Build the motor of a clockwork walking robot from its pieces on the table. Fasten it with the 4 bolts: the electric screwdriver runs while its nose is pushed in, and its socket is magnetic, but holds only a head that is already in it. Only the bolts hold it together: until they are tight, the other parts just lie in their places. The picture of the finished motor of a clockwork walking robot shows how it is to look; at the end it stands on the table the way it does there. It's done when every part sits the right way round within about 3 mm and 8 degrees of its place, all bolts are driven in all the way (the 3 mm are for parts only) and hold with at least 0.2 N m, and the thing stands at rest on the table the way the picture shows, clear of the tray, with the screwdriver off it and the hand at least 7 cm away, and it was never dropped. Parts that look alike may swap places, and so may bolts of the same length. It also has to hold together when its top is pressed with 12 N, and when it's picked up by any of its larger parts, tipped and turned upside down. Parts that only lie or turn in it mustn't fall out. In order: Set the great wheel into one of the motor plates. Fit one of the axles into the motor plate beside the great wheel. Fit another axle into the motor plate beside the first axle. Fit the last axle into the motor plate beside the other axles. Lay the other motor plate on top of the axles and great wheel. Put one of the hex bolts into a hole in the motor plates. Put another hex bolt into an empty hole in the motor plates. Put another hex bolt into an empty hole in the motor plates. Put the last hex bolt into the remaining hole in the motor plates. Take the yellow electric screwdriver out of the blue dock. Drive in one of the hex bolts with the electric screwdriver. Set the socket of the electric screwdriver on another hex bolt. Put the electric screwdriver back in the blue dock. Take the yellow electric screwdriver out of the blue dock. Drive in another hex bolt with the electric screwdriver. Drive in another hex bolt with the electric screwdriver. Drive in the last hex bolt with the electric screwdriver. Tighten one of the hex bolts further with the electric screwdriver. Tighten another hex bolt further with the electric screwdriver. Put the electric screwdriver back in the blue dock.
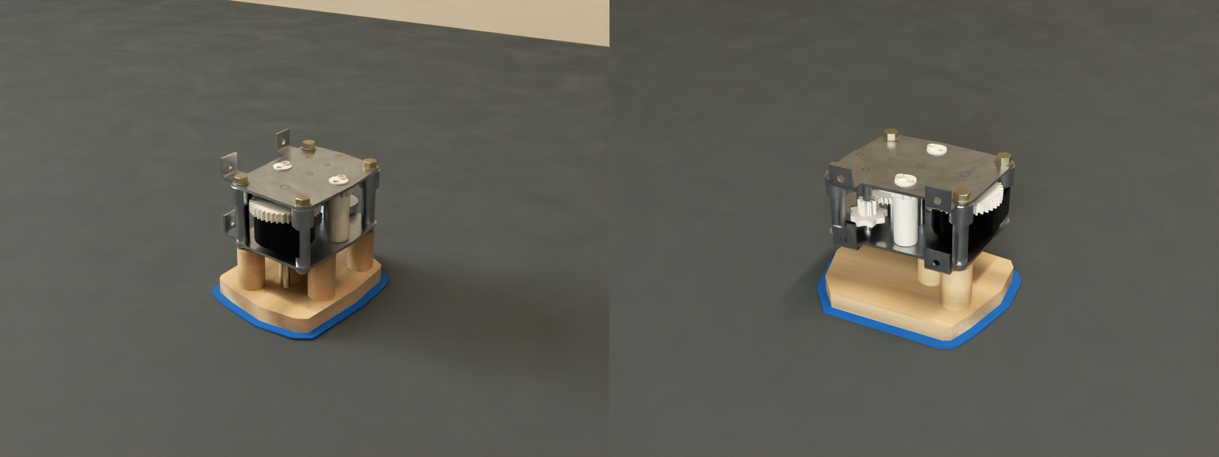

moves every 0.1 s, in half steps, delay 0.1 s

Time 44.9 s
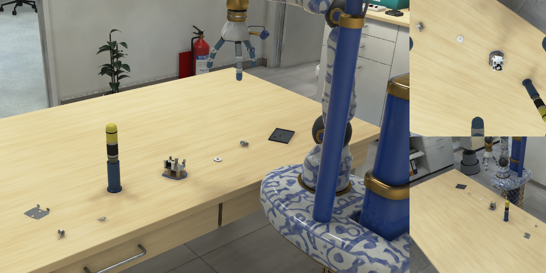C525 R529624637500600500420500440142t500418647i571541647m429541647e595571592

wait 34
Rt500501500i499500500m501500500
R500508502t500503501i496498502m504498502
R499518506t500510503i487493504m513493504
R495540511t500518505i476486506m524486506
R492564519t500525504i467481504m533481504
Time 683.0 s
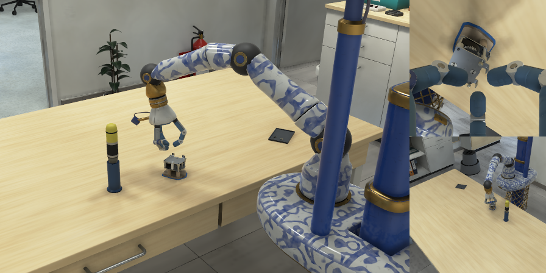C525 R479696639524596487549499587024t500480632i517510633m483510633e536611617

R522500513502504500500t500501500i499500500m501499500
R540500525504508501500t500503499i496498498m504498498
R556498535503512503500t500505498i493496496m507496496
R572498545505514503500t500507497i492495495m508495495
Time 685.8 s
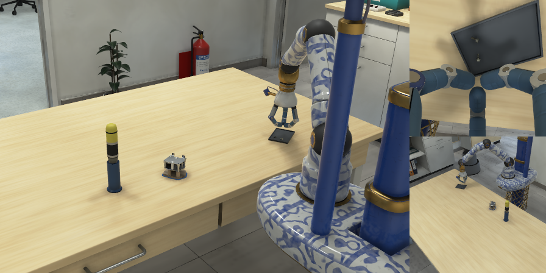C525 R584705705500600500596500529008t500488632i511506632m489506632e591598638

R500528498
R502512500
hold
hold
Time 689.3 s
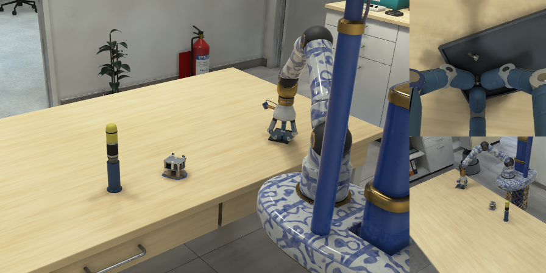C525 R584717705500600500595500530009t500488632i511506633m489506632e592603642

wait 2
Rm500500501
hold
Rt500503500i497498500m502499500
Rt500505500i496498500m504498500
Ri496498500m504498500
R500494500t500504500i496498500m504498500
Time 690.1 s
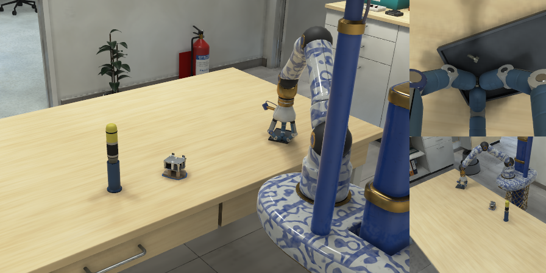C525 R584718705500600500595500530004t500490632i508505632m491505632e592604643

Rt500500499i499499499m501499499
R500504500t500502497i496498496m504498496
Ri496498496m504498496
hold
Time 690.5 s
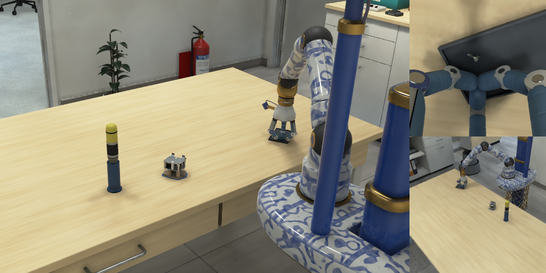C525 R584718705500600500595500530001t500491632i507504632m492504632e592604643

Rm503498499
Rt500503499
hold
hold
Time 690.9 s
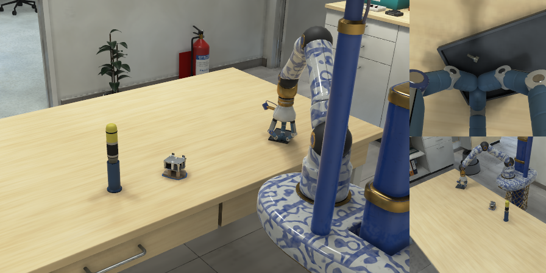C525 R584718705500600500595500530001t500491632i507504632m493504631e592604643

R500498498
R500490500
R500486500
R500484500i496497497
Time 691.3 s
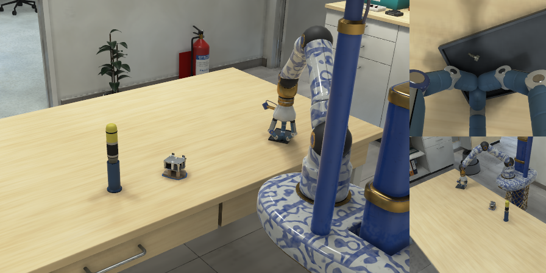C525 R584717705500600500595500530001t500492632i507504632m492504632e592603642

R500488500
hold
R500498500
hold
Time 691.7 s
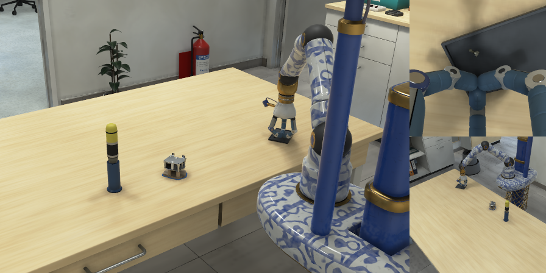C525 R584715705500600500595500530001t500492632i507504632m493504632e592602641

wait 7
Rm502499498
Ri496497496
hold
hold
hold
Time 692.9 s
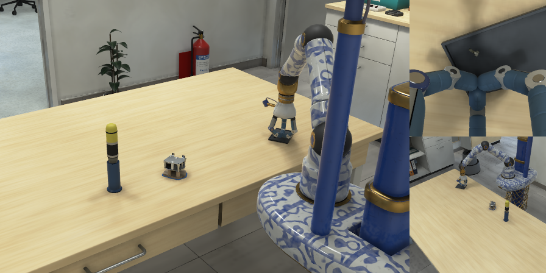C525 R584715705500600500595500530001t500492632i507504632m492504632e592602641

R498498500
R492494500
R479492502m502499499
R456496503
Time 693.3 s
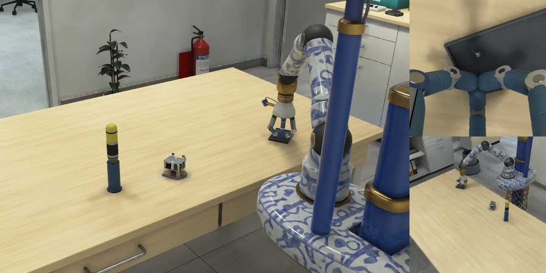C525 R583714705500600500595500530001t500492632i507504632m492504632e591602641

R434498504
R417500506500502500500
R407500506
R405502506500502500500
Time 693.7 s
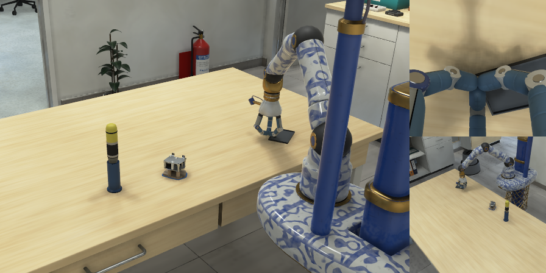C525 R568714706500600500596500529001t500492632i507504632m492504632e584603642

R415504504
R440516503
R467524503
R485522501
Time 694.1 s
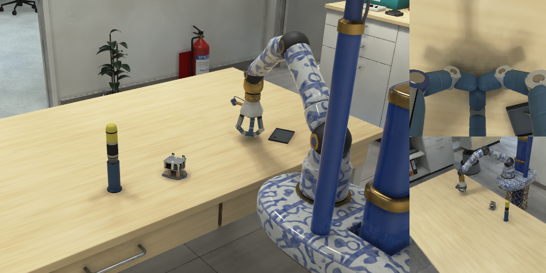C525 R552716707500600500596500529001t500492632i507504632m492504632e575608643

R496514499
hold
hold
Rt500503498
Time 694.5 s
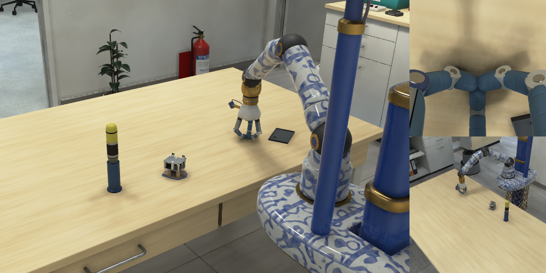C525 R551718707500600500596500529001t500492632i507504632m492504632e573610644

hold
Rm502499500
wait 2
R500502500500502500500t500502499i497498498m501500500
Rt500501500i499499500
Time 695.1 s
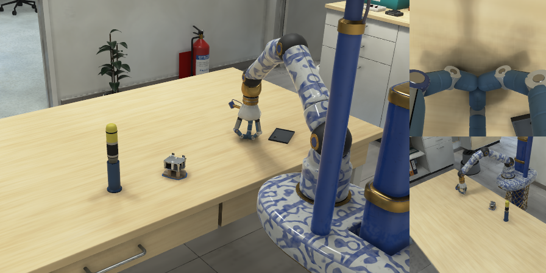C525 R551718707500600500596500529001t500492632i507504632m492504632e574610644

Rt500499500i501500500m499500500
Rt500498500i501501500m498501500
Rt500497500i502502500m497501500
Rt500497500i503502500m497502500
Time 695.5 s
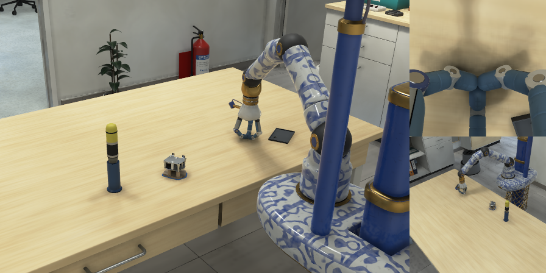C525 R551718707500600500596500528002t500491632i508504632m492505632e573610644

Rt500497500i503502500
Rt500497500i503501500
R500498500
R500492500
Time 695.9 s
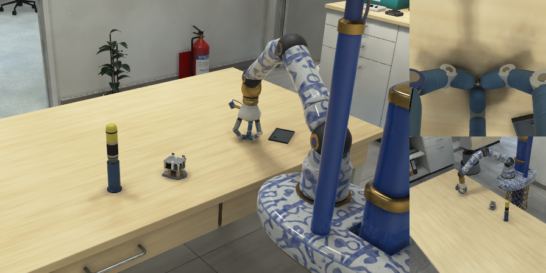C525 R551719707500600500596500528009t500487632i511506632m489506632e573610644

R500488500
R500486500
R500488500m499501500
hold
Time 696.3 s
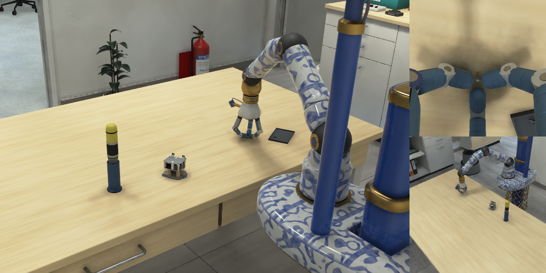C525 R551717707500600500596500528011t500486632i512507632m489506632e574609643

hold
hold
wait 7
R500500500500498500500
R500498500502494500500e512498503
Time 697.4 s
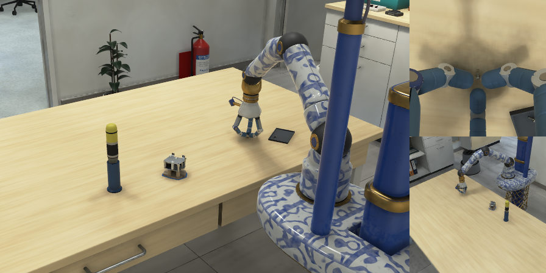C525 R551716707500600500596500528012t500486632i512507632m488507632e574609643

R502498498503488503500
R504496499505476505500
R502496498508464508500
R503496497512454509500
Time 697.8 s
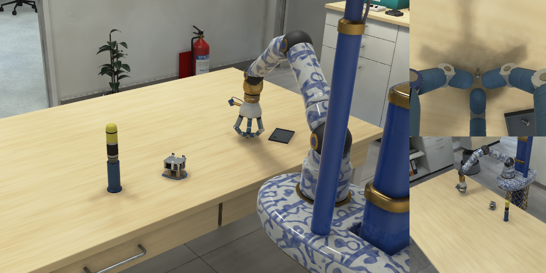C525 R551715707497600503591501541012t500486632i512506632m488507632e577607643

R505494495516446510500
R505492495518444510500
R505492495521442509500
R505494495521442507500
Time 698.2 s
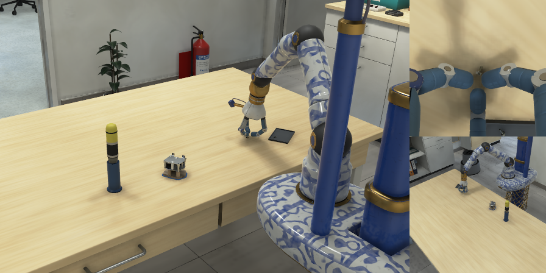C525 R552714706487598512568500573012t500486632i512506632m488507632e585603641

R503494497521444507500
R502494498520452504500
R502494498518462502500
R502496498514472501500
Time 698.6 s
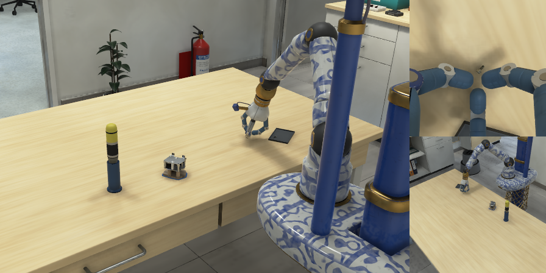C525 R552713706478595521535488593012t500486632i512506632m488507632e594600639

R502498498508484502500
R502500500502492500500
R500500498500498500500
hold
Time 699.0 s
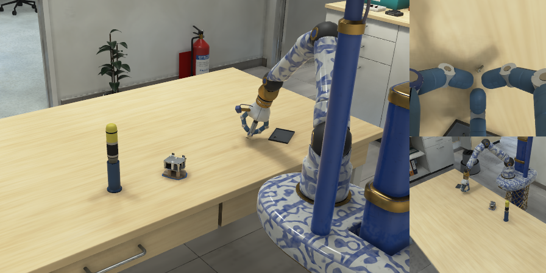C525 R552713706475594523524483596012t500486632i512506632m488507632e598599639

hold
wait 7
R498502502
R497508505500504500500
R494516507500506500500
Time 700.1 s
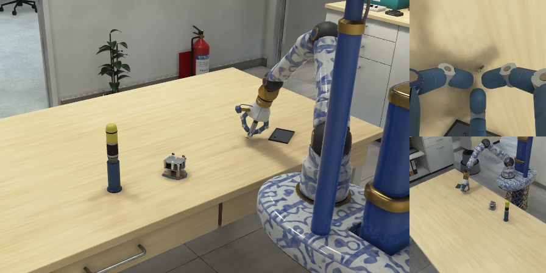C525 R552713706475594523525483595012t500486632i512506632m488507632e598599639

R490522506500508500500
R492522507500508500500
R495514503
R500508502
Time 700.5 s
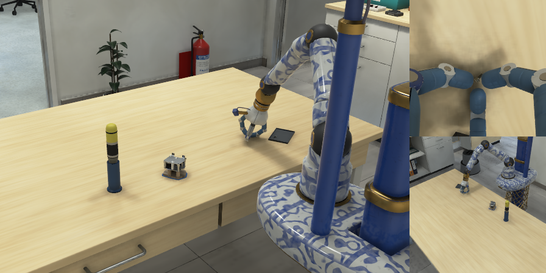C525 R550717707476594524530484594012t500486632i512506632m488507632e595602641

hold
hold
Rm500500501
Rt500500501
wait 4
R500502500t500504500i497499500m503498500
Rt500505500i496498500m504497500
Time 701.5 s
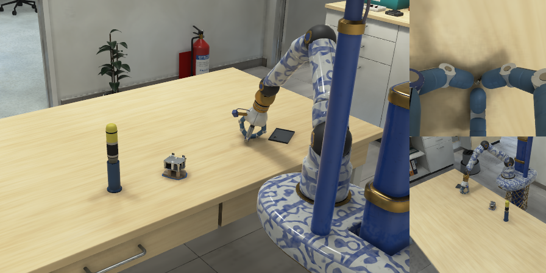C525 R551718707476594524530484594012t500486633i512506632m488507633e594602642

R500504500t500505500i496498500m504497500
R500504500t500505500i496498500m504497500
Rt500504500i496498500m504497500
Rt500499500i499500500m500499500
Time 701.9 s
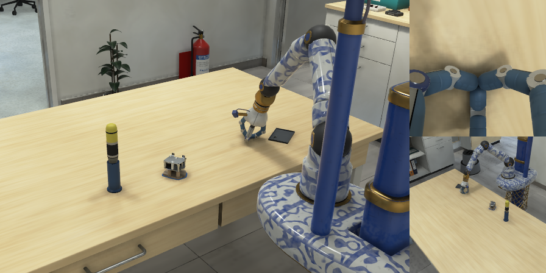C525 R551718707476594524530484594002t500492632i508505633m492505632e594603642

Rt500501498i497498497m502498497
Rm502498497
Ri498499498
hold
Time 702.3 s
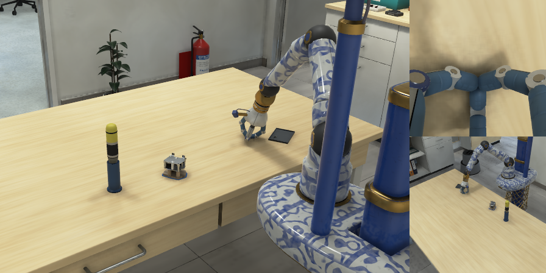C525 R551718707476594524530483594001t500492632i507504632m492505632e594603642

Ri499499500
hold
hold
hold
hold
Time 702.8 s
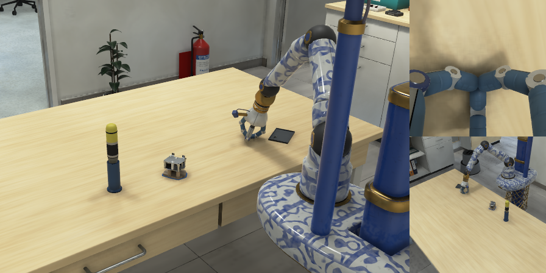C525 R551718707476594524530483594001t500492632i507504631m492505632e594603642

hold
R500500500i499500500
R500496500
R500492500
R500488500
R500486500
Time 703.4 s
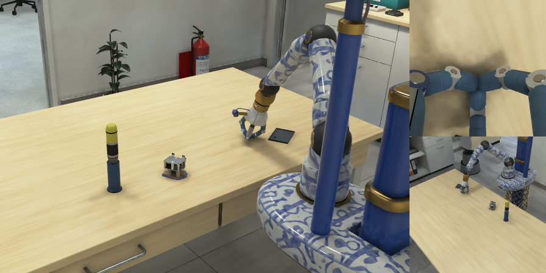C525 R551717707476594524530484594001t500492632i508504632m493504632e594602641

R500488500
hold
Ri499499499
hold
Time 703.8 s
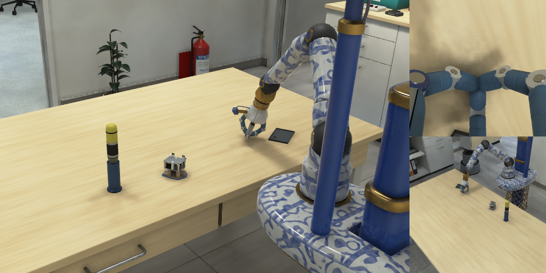C525 R551715707476594524530484594001t500492632i508504632m493504632e594601640

hold
hold
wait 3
R500498500t500502499i498498499m503498498
R500488500t500505497i494496496m507496495
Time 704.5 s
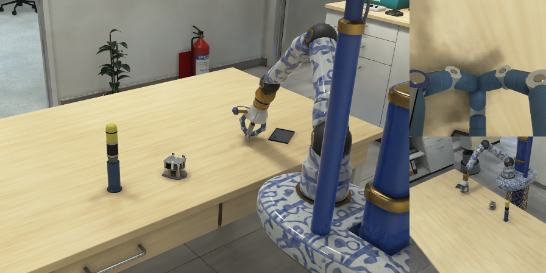C525 R551715707476594524530484594001t500492632i508504632m493504632e594601640

R500476500t500508495i490494493m510494492
R500454500t500509494i489494491m511493491
R498432498i489493491
R489420485498500500500m511493491e506462462
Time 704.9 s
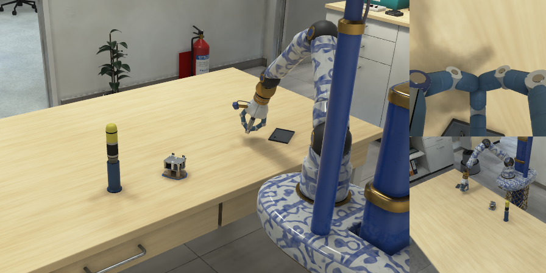C525 R551708707476594524530483594000t500493632i507504632m493504632e595598638

R476424470497500497500
R458450450493498492500
R442478430492498490500
R436496420490498490500
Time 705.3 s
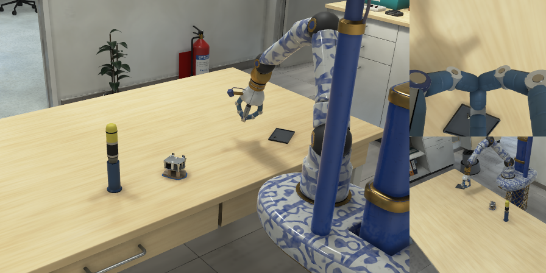C525 R544695699479595521529485594000t500493632i507504632m493504632e593590629

R434498418490498492500
R434500420490498492500
R434500418490498490500
R434500418490500490500e461496481
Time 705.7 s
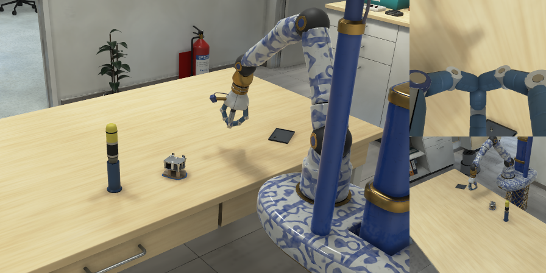C525 R530695681486598515527490596000t500493632i507504632m493504632e583586623

R434498418490498492500
R434500420490498492500i489493490
R434500420490498490500
R434500418490498490500
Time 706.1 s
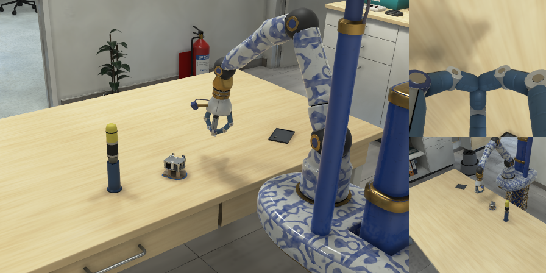C525 R516695663493599508526494596000t500493632i507504632m493504632e574585618

R436500420490498492500
R436500420490498492500
R436502418490498492500
R436500418490500492500
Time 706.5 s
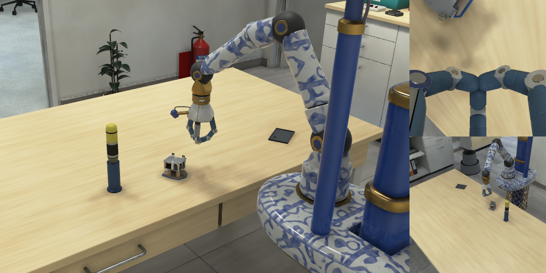C525 R502695646500600501524499597000t500493632i507504632m493504632e564587615

R438502421490500492500e454522496
R444508430492498492500
R455518443493498494500
R473522465
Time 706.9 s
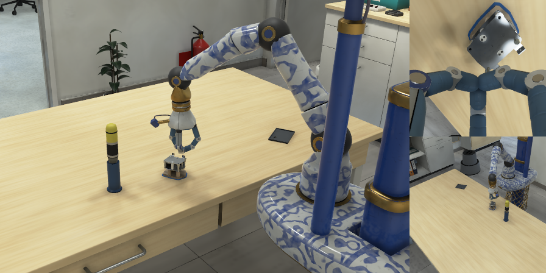C525 R489696630507600494523504597000t500493632i507504632m493504632e554592614

R490524488498500500500
R498516498
R500506500
hold
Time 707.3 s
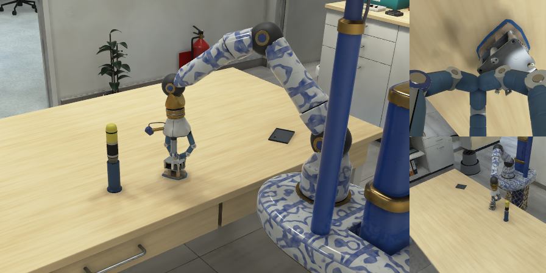C525 R487700627508599493524505597000t500493632i507504632m493504632e549595614

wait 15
Ri488493489
hold
hold
hold
hold
hold
hold
hold
hold
hold
R500504500
R500508500498500500500m510493492
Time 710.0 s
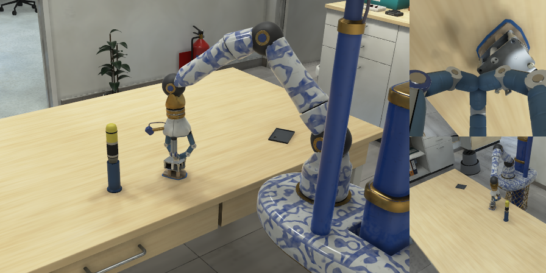C525 R487700627507599493524505597000t500493632i507504632m493504632e549595614

R500510500498500498500
R498508500
hold
hold
